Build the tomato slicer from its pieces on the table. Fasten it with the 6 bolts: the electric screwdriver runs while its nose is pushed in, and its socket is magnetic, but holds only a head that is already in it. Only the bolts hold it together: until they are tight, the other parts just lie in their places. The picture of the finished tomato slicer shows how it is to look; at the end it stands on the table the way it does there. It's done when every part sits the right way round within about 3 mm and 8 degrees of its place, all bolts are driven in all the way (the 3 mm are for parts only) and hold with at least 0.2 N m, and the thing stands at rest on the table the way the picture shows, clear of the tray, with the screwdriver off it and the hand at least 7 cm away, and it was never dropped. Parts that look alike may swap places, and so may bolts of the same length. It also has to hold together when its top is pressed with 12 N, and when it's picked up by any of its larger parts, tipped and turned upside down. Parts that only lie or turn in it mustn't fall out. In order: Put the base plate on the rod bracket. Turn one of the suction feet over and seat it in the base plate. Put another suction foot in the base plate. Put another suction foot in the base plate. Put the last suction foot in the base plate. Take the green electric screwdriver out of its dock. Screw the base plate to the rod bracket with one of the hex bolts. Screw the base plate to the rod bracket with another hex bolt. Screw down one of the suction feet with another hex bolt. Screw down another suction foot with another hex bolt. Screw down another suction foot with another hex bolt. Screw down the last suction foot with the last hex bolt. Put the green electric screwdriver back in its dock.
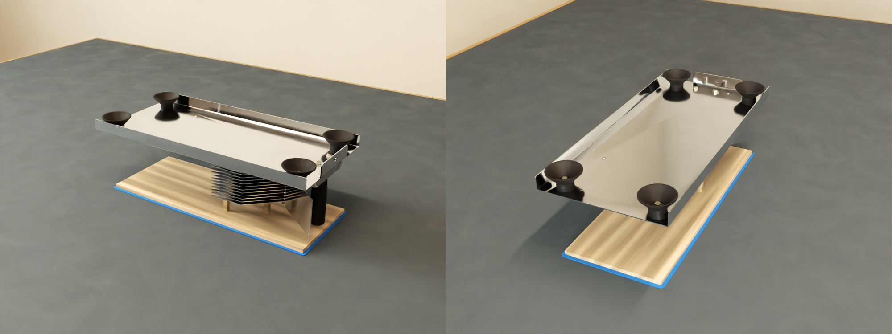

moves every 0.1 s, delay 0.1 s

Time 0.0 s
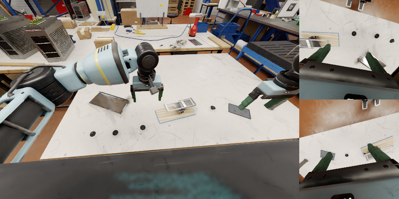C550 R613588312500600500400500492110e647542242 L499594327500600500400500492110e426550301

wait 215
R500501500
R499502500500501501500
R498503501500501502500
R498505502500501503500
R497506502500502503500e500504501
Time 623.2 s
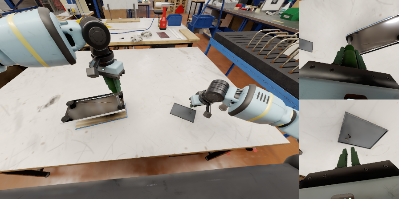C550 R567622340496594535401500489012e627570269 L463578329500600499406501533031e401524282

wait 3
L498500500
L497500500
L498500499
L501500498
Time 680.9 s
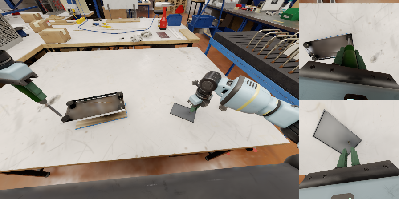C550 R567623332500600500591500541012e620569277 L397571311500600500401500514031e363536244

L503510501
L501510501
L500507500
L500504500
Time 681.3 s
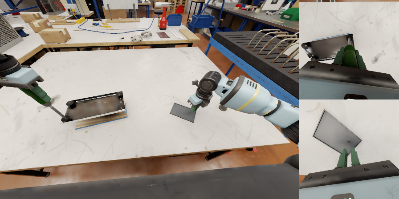C550 R567623332500600500591500541012e620569277 L398576311500600500401500514031e363538244

hold
hold
hold
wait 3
L500500499
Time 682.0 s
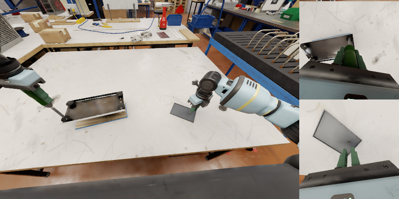C550 R567623332500600500591500541012e620569277 L398577311500600500401500514031e363538244

L500501499
L500501500
L501501501
L501501501
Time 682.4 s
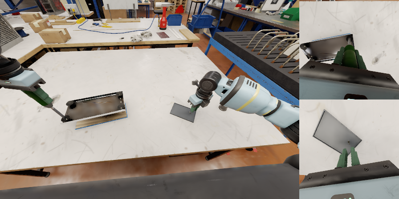C550 R567623332500600500591500541012e620569277 L398577311500600500401500514031e363539244

hold
L500500499
L500500499
L500500499
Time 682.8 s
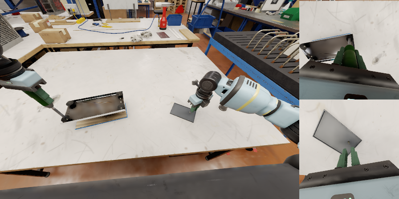C550 R567623332500600500591500541012e620569277 L398578311500600500401500514031e363539244

L500501499
L500502499e499497498
L500499500
hold
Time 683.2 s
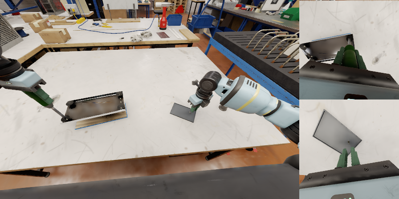C550 R567623332500600500591500541012e620569277 L398577311500600500401500514031e363538243

L500499500
hold
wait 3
L499499500
L498499500
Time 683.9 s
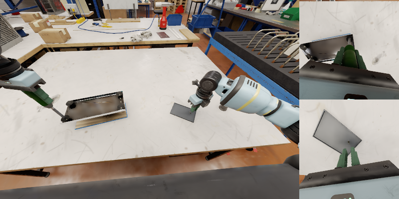C550 R567623332500600500591500541012e620569277 L398577311500600499401500514031e363537243

hold
L500500498
L502500498
L503499498
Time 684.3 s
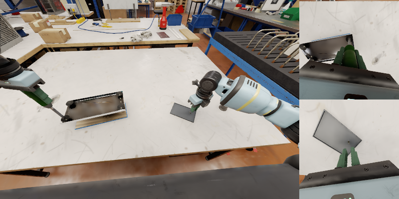C550 R567623332500600500591500541012e620569277 L397577310500600500401500514031e363537243

L503499500
L502499502
hold
L499499502
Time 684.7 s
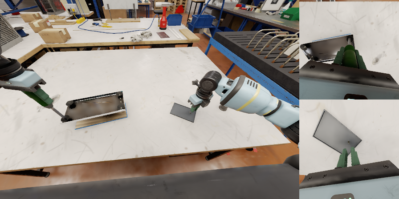C550 R567623332500600500591500541012e620569277 L398577310500600500401500514031e363537244

L498499502
L498499501
L499500499
L499500498
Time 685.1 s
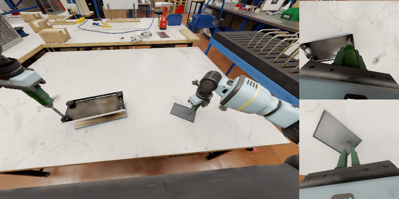C550 R567623332500600500591500541012e620569277 L398577311500600500401501514031e363537244

L500500498
L501500498
hold
hold
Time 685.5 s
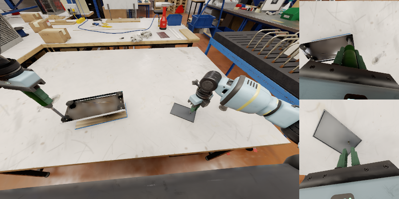C550 R567623332500600500591500541012e620569277 L398577311500600500401500514031e363538243

L500501501
hold
L499501501
L499501500
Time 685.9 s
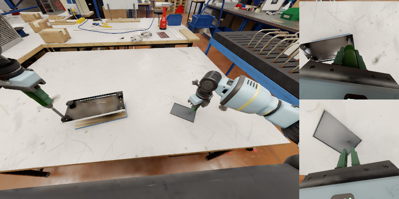C550 R567623332500600500591500541012e620569277 L398577311500600499401500514031e363538244

hold
L500500499
hold
hold
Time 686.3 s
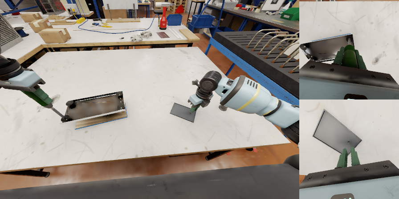C550 R567623332500600500591500541012e620569277 L398577311501600500401501514031e363538243

L501500500
hold
hold
hold
